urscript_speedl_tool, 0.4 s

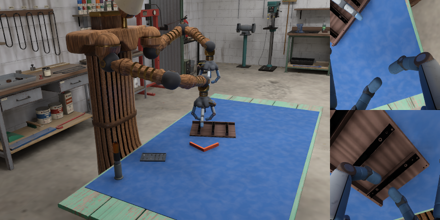R 245 788 1995, 0 100 0, -98 0 18, 28, tips 0 -24 163, 146 0 157, 0 24 163, -144 0 159. L 322 598 2288, 0 100 0, -98 0 18, 28, tips 0 24 163, 146 0 157, 0 -24 163, -146 0 157. Base. Camera 866, -1 33 94, 100 3 0

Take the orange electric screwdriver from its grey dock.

speedl(in_tool([-0.001, 0.000, -0.052, 0.00, 0.00, 0.00]), a=5) # right
rq_move(218) # right
set_thumb([0.000, 0.000, 0.000]) # right
set_index([0.000, 0.000, 0.000]) # right
set_middle([0.000, 0.000, 0.000]) # right
set_ring([0.000, 0.000, 0.000]) # right
speedl(in_tool([0.000, 0.000, 0.000, 0.00, 0.00, 0.00]), a=5) # left
rq_move(217) # left
set_thumb([0.000, 0.000, 0.000]) # left
set_index([0.000, 0.000, 0.000]) # left
set_middle([0.000, 0.000, 0.000]) # left
set_ring([0.000, 0.000, 0.000]) # left
set_base([0.000, 0.000, 0.000])
